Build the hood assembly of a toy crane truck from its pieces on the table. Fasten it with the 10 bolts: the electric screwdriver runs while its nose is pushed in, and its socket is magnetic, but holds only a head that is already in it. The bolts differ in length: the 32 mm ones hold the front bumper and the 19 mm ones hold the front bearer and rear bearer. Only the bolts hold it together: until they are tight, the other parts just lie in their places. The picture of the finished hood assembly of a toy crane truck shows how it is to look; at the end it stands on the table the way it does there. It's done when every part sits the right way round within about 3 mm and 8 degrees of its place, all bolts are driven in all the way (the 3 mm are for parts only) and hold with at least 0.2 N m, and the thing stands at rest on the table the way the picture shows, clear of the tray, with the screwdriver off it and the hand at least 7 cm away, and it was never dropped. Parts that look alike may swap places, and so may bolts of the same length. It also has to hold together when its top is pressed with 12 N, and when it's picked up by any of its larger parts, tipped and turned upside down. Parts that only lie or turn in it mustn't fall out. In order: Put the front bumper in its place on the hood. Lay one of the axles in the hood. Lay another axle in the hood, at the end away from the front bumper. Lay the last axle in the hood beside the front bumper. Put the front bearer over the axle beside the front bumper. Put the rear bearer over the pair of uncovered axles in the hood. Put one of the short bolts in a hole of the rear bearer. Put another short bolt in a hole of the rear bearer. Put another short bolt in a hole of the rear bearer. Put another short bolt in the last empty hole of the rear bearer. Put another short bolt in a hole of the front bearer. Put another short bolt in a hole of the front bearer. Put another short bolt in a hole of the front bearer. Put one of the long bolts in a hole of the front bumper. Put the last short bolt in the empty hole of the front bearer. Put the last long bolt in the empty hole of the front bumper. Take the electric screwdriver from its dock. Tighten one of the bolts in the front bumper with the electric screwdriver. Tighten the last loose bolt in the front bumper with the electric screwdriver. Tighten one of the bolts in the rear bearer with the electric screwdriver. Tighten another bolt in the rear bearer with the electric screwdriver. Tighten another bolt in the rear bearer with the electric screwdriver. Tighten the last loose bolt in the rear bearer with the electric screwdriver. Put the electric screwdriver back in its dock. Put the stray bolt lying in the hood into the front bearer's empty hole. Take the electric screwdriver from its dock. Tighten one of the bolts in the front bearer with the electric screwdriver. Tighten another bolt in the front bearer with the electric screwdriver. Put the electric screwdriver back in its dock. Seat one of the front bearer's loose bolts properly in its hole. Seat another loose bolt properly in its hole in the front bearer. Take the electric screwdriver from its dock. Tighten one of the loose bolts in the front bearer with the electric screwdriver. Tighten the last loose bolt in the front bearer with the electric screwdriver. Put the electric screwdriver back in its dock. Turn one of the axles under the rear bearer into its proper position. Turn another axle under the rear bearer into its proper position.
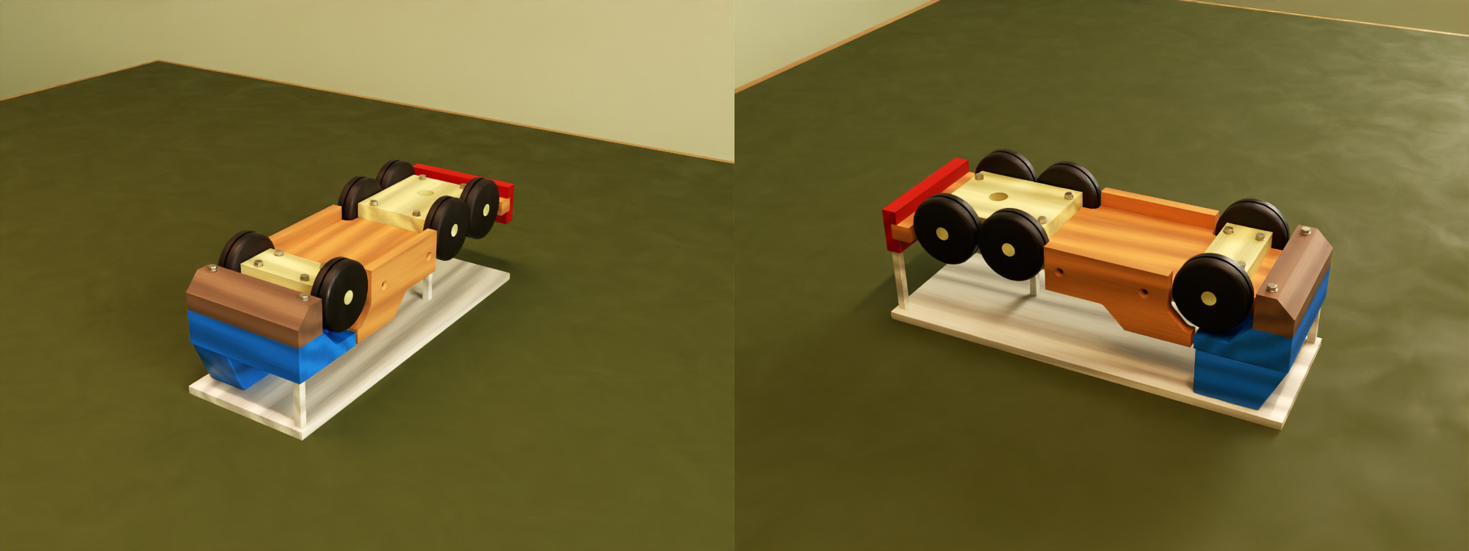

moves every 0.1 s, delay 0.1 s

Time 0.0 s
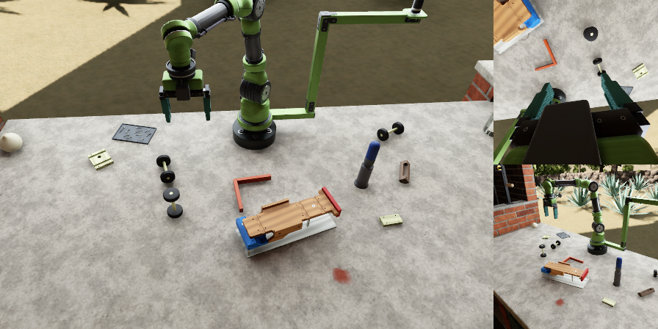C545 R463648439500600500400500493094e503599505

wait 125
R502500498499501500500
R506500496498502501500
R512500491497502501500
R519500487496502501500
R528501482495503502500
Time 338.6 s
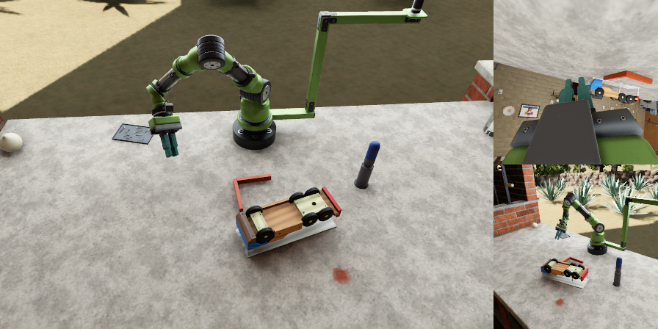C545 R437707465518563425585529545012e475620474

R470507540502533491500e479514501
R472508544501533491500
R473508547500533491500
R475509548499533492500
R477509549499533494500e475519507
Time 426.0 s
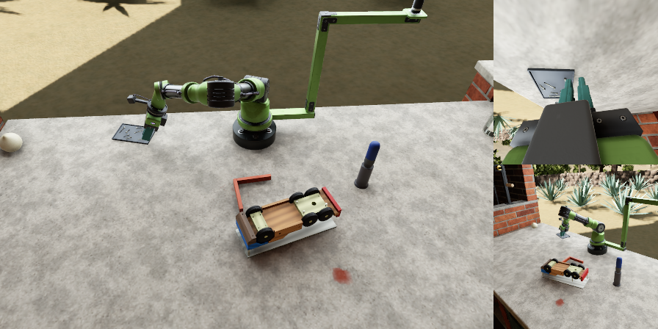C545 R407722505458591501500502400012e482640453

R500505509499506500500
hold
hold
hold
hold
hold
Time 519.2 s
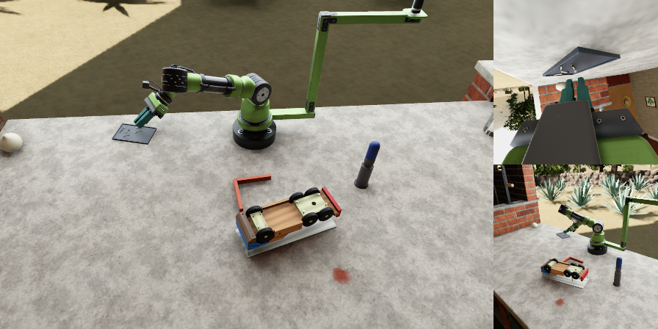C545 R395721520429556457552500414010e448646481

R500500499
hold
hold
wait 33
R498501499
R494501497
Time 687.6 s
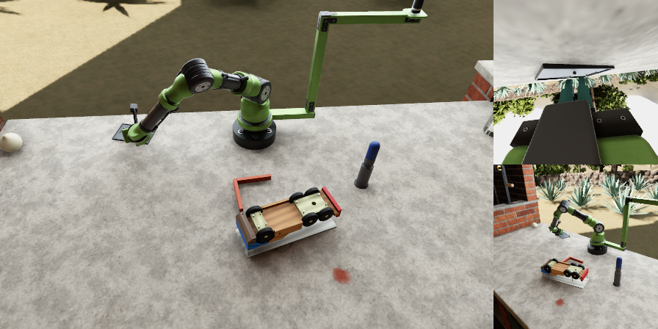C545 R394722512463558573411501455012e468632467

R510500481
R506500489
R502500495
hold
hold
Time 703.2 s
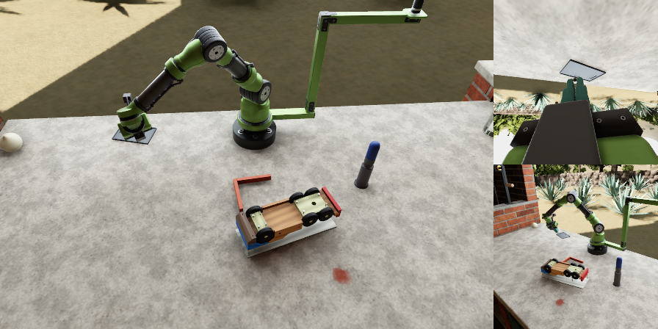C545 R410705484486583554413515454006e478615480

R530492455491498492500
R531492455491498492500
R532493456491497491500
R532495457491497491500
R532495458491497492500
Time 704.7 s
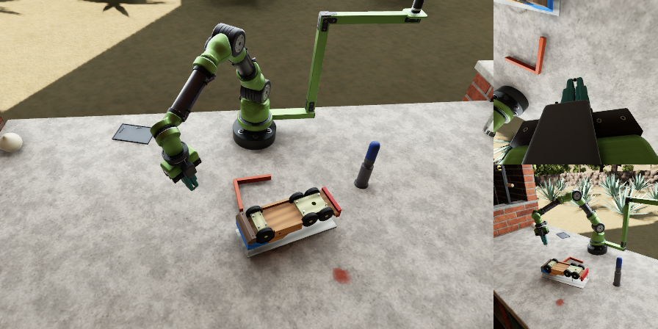C545 R465697419519598508429519432006e489612478

R541497465489497494500
R542498465488497493500
R542498465488497493500
R542498466488496493500
R542498467487496493500
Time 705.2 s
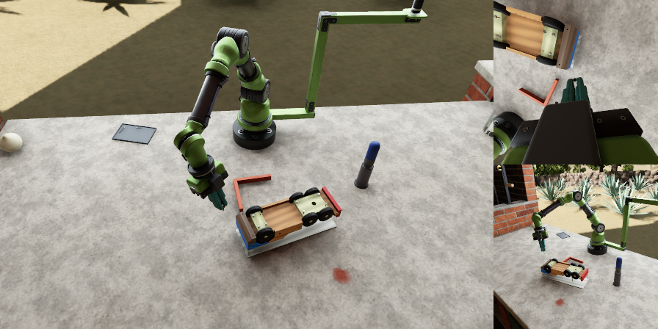C545 R487695400530595490436512424006e492612475

R540497470486497493500
R535498475487497493500
R524503483489497494500
R512509490492498496500
R504511496495499498500
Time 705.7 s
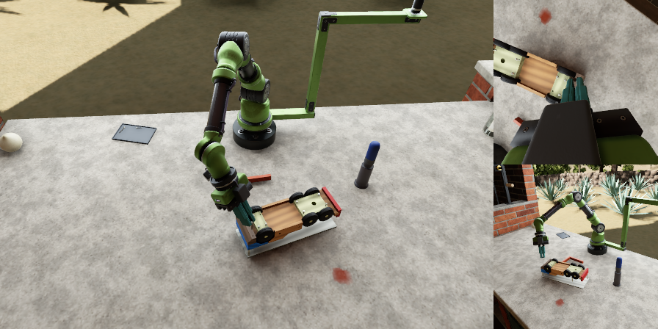C545 R505696387543586471441502419006e493614473

R501510499
R499506500
hold
hold
hold
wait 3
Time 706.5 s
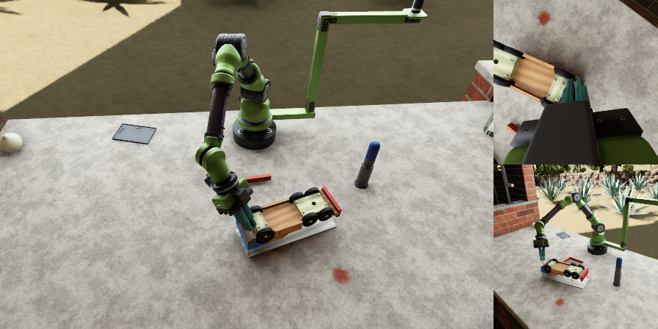C545 R505699386543585470442501419006e492615472

hold
hold
hold
hold
hold
hold
hold
hold
hold
hold
hold
hold
hold
R500500500500501502500
R500500500499502502500
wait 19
R500501500
R500502500
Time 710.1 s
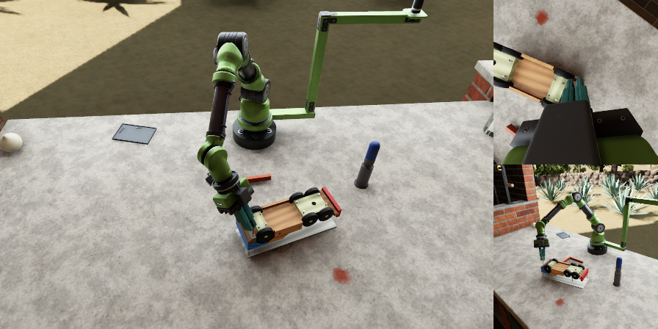C545 R505699386541585468440499420006e493614473

R500503500
hold
R500501500
R500501500
R500502500
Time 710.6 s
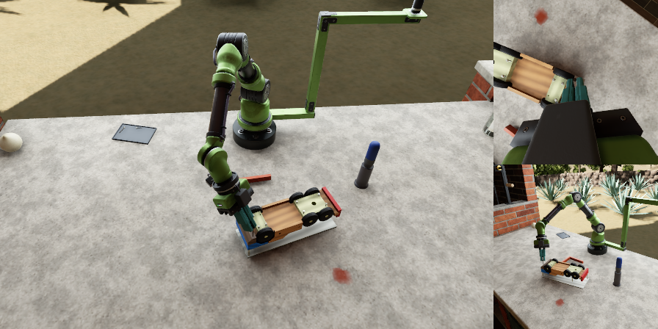C545 R505700386541585468440499420006e492614473

R500502500
R500502500
hold
R500502500
hold
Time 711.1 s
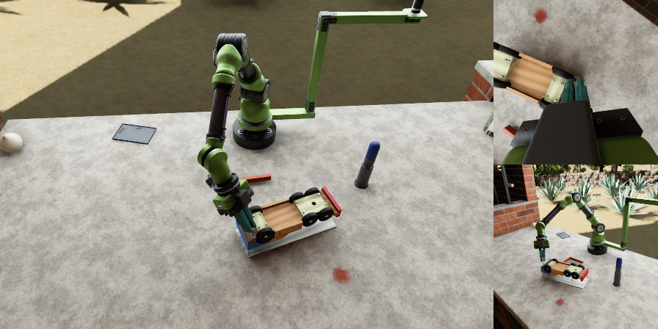C545 R505701386541585468440499420006e492614472

hold
hold
hold
hold
Re496501501
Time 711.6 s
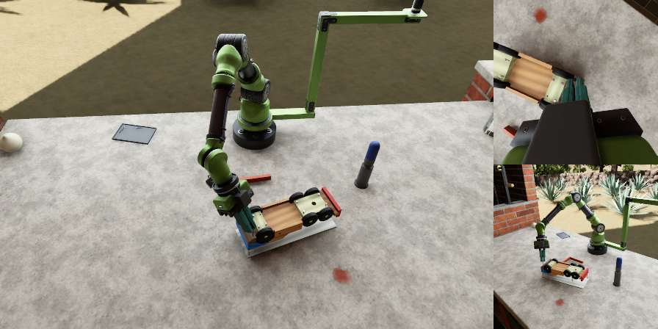C545 R505701386541585468440499420006e492615472

hold
R500501500
R500502500
R500502500
hold
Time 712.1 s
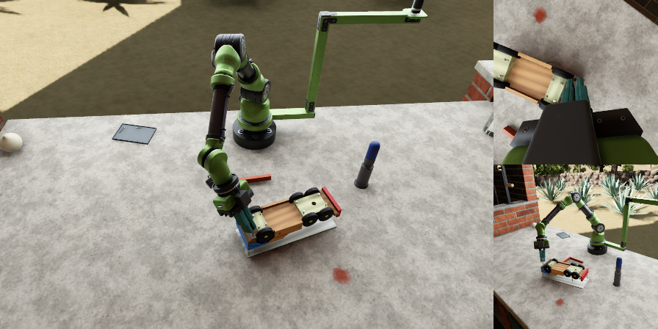C545 R505701386541585468440499420006e491615472

R500501500
hold
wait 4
R500501500
R500503500
R500504500
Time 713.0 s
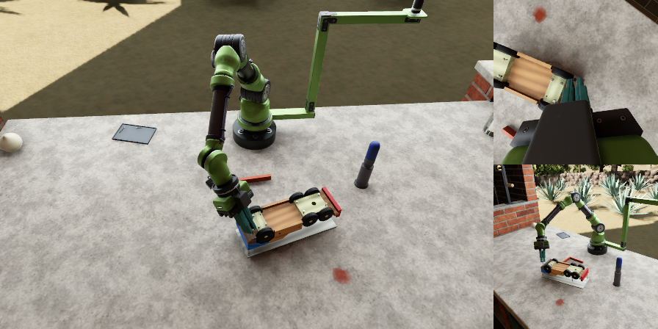C545 R505702386541585468440499420006e491615472

R500505500
R500505500
R500504500500500501500
R500503500500500501515
R500502501500500500504
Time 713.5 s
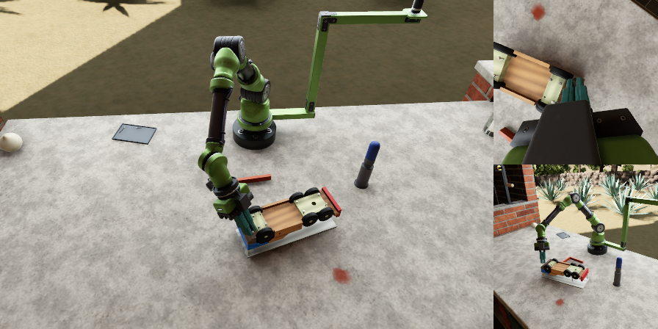C545 R505705386541586468440499420006e491616471

hold
hold
hold
hold
hold
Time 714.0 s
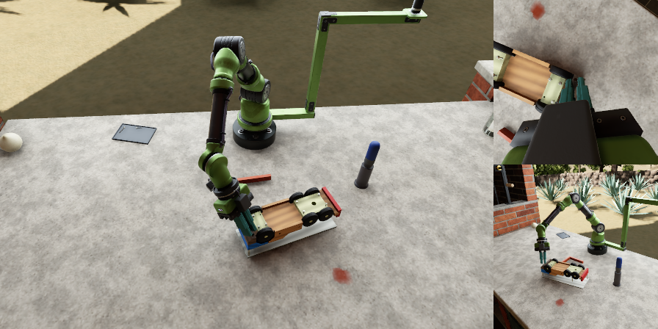C545 R505705387541586468440499420010e490616471

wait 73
R500499500
R500496500
R498492501
R495489503502502500500
R491487506505506499500
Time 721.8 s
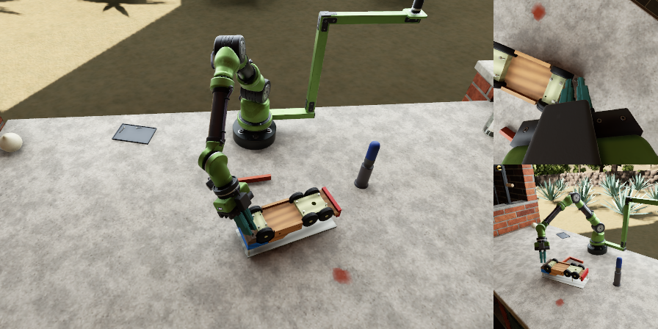C545 R504703387541586468440499420010e491615472

R481490513508510497500
R470496521511514496500
R462501527512516497500
R459502530512516497519
R456501532511515497500
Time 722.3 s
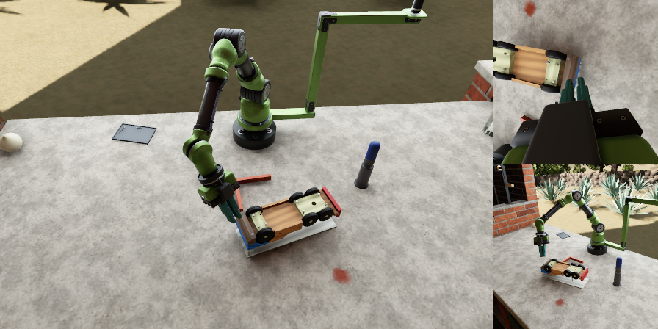C545 R490699397539589474424515437010e489612477

R456502534511515498500
R458502535510514499500
R459503535510513498500
R460503536509513498500
R460503536509513499500
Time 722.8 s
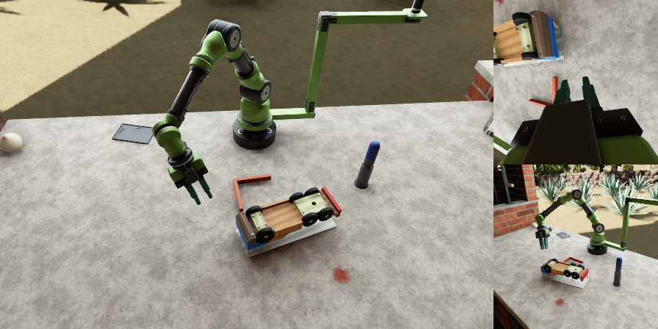C545 R470700414537591481412527460029e486611482

R461503537509513500500
R461503537509513499500
R462503538508513499500
R463503538508513500500
R463504539509512500500
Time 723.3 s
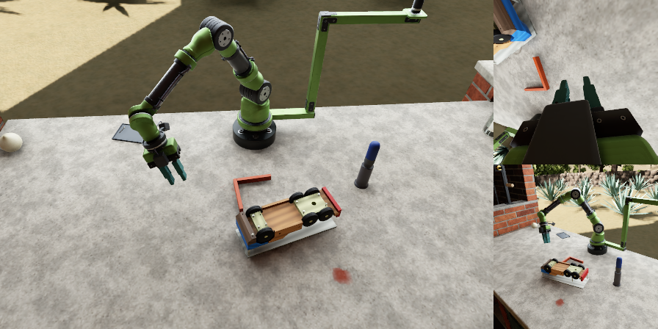C545 R447702436534593487406533490029e479611487

R463504540509512500500
R464504541508513500500e488506501
R465504541508513501500
R467505542508513501500e490508496
R467505543508513501500
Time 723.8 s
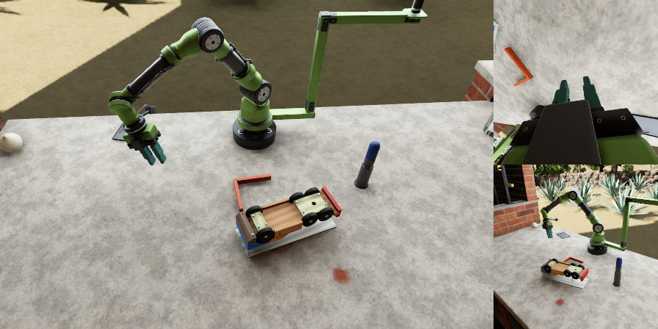C545 R427704457531595493407532518029e473614487

R469505543507513501500e487512494
R469506544508513501500e486514492
R470506543508513501500e484517491
R470507545508514502500e482519492
R471509545508514502500e481521493
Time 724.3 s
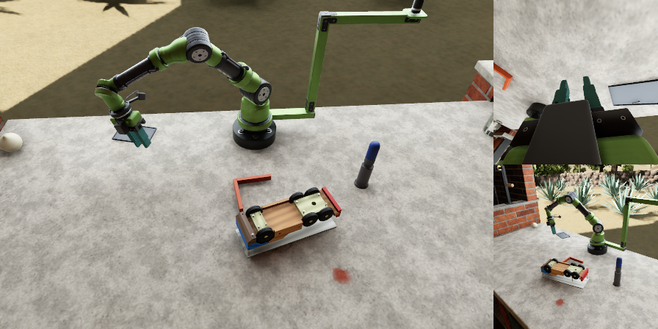C545 R411707481529596499415527545029e464622483

R473510545508514502500e479526492
R473510545508515502500e478528493
R473511545508516503500e476532496
R475514545509516503500e476536497
R478517543509516504500e477540498
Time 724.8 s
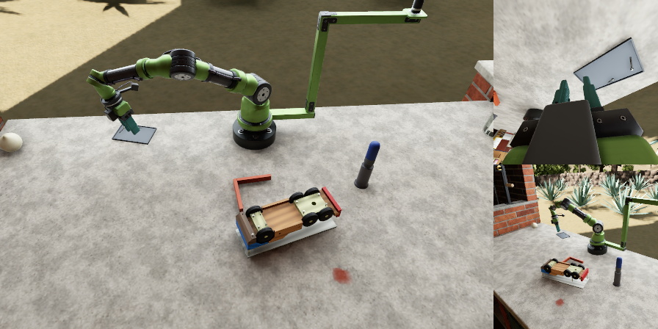C545 R397712503527596505428516568029e454635481

R482519535508516504500
R486520526507514504500e486527503
R492518515505510503500
R497514507504506502500
R499507502502503501500
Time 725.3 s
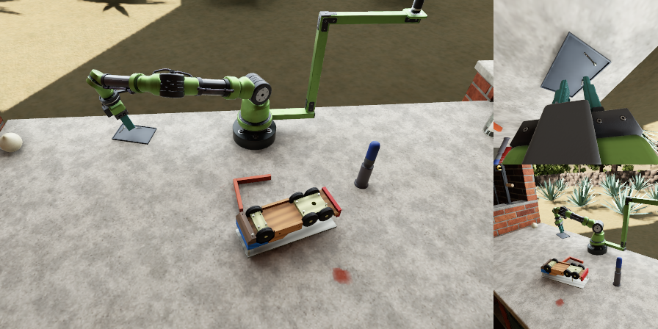C545 R389722519523597512448502585029e445651482

hold
hold
R500500500
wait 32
R502501502
R506502504500498500500
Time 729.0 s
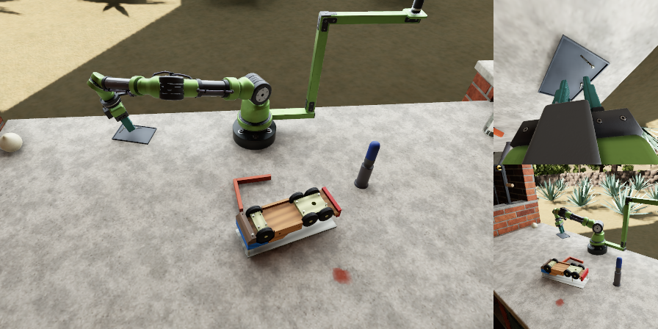C545 R389724520523596513450500586029e445652481

R512504507500496500500
R517506509500494500500
R515507509500495500500
R509507506500497500500
R504506503
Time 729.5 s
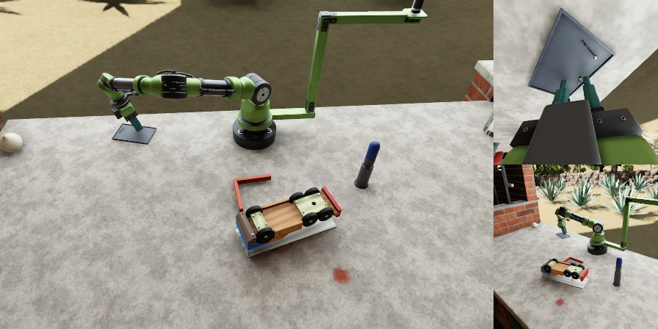C545 R395726524522597514444500583029e447649479

hold
hold
R500500500500499500480
hold
R500500500500500500500
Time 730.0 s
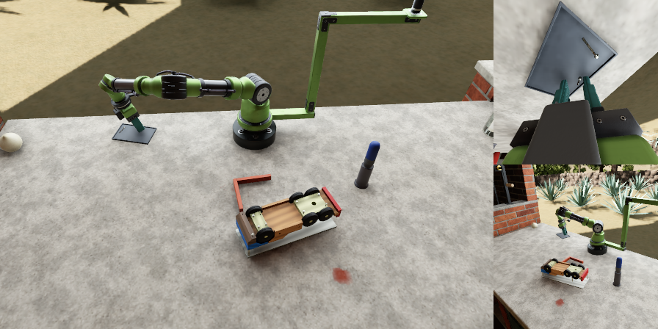C545 R396727524522597515442500582029e447649478

hold
hold
hold
hold
hold
R500501500
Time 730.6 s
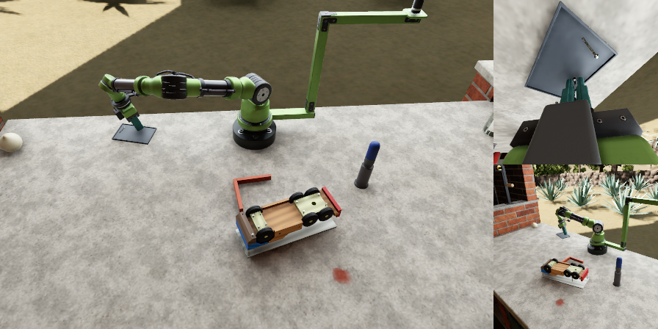C545 R396727524522597515443500582008e447649478

R500502500
R500503500
R500503500
R500502500
R500502500500500500492
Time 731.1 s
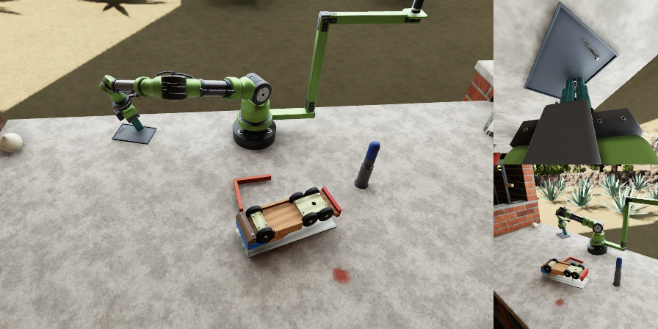C545 R396728525522597515443500582008e447650478

hold
hold
hold
hold
hold
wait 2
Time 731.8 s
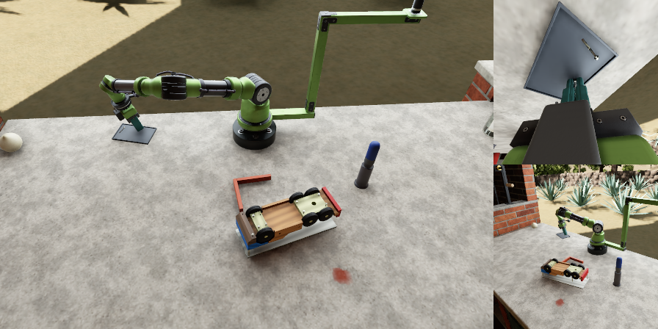C545 R396728525522596515443500582006e447650478

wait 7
R500501500
R500498500
R500494500500499500500
R499493500500491500500
R499494500500481500500e506494495
R498497500500474500500
R496498500500469500500
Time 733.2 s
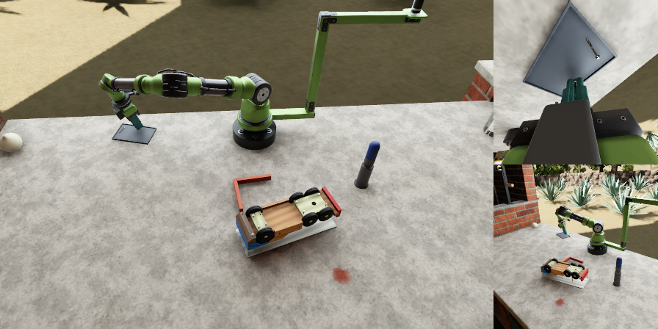C545 R395726525519597518428500570006e449647477

R496499500500467500500
R496499500500467500500
R497500500500469500500e509488498
R497500500500471500500
R497502499500478500500
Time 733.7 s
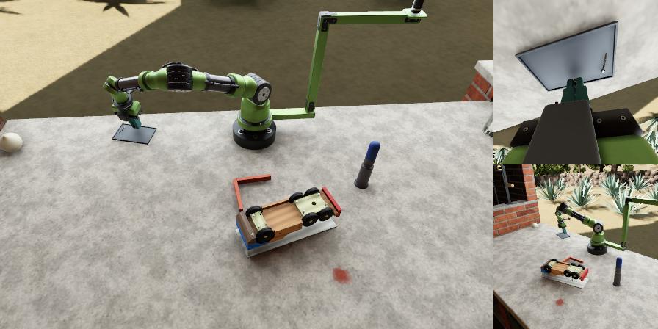C545 R393726525505597525402501518006e454639477

R498505499500485500500
R500506500
R500506500500498501515
R500504500500499500505
R500502500500500500500
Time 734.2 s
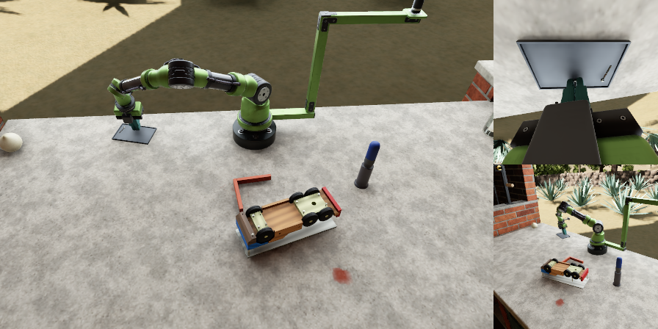C545 R393728525500597526400500499006e454638477

hold
hold
hold
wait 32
R500499500
R500497500
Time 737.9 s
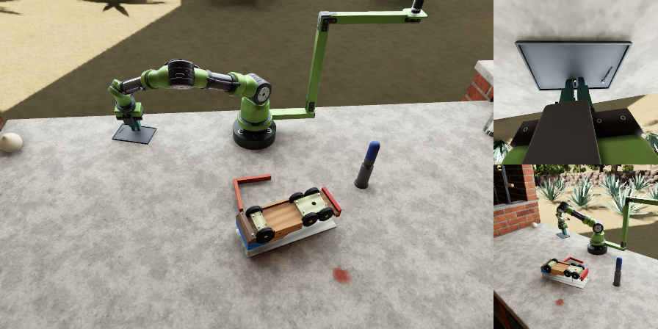C545 R393728525500597526400500499011e454638477

R500494500501500500500
R500489498506500500500
R500485495512500500504
R500485488519500500500
R500488482525500500500e519534458
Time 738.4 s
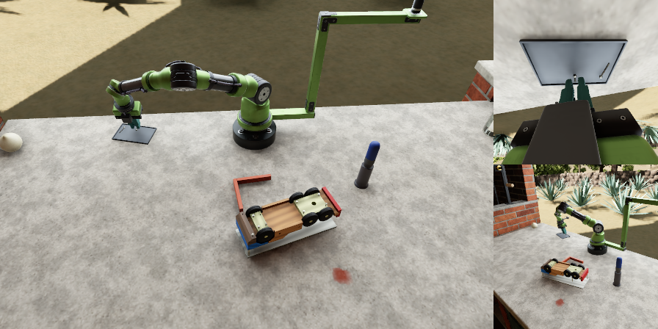C545 R393723523500593537400500499011e459641469

R500492478528500501500
R500496477529500501497
R500500481525500500500
R500504486520500500500
R501505492514500500500
